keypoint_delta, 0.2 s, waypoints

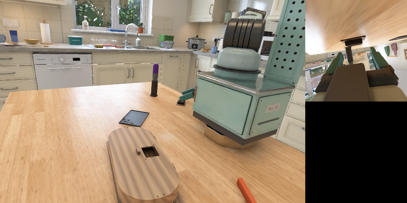R 195 323 994, -83 50 25, -29 -1 -96, 84. Camera 370, 2 35 94, 100 -7 0

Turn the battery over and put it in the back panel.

R500506500
